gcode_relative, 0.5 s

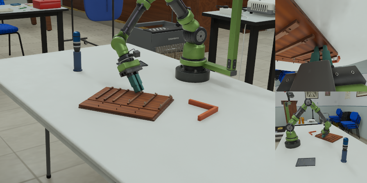R 383 78 36, -11 54 -83, -98 -21 0, 12. Camera 1341 1396 598, -55 -76 -33, -81 58 2

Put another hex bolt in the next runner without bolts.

G91 G1 X-2.1 Y1.9 Z22.1
